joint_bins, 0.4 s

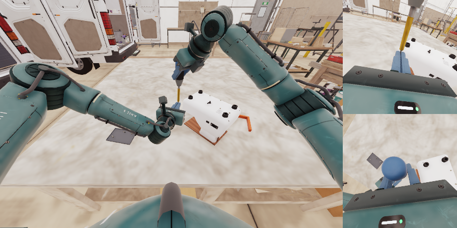R joints 85 22 -54 89 68 -89 21, 570 -30 364, 48 38 -79, 63 -78 0, 36. L joints 100 14 -126 109 -5 -71 -56, 559 -29 222, 93 -34 -13, -34 -94 0, 2. Torso joints 362. Base. Head 0 40. Camera 115 0 540, 77 0 -64, 0 -100 0

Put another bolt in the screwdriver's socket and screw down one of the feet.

135 118 117 133 98 109 193 61 128 128 128 128 128 128 128 0 128 128 128 128 128 128
